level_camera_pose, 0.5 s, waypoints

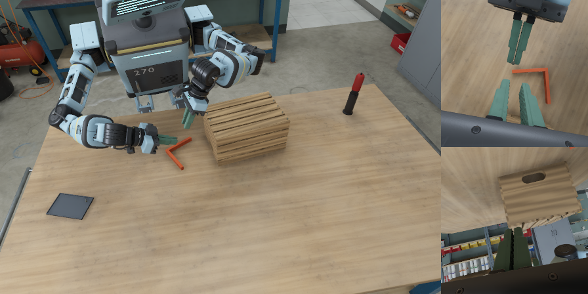R -206 738 735, 80 50 32, -36 -2 93, 2. L -153 680 763, -41 90 -16, -38 0 93, 16. Base. Camera 931, -3 73 69, 100 4 0
R448685434580550532464498593002 L462670441459590484462500593016 B500500500

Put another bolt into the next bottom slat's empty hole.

R452683435581547534462500592000 L458674437457589482462500593016 B500500499
